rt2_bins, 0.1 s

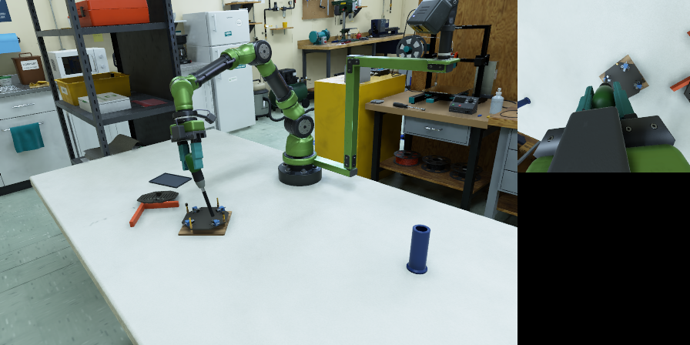R 488 63 213, 15 30 -94, 31 -92 -24, 36. Camera 946 965 590, -56 -73 -38, -77 63 -6

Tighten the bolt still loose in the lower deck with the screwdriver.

0 120 134 131 121 120 136 255
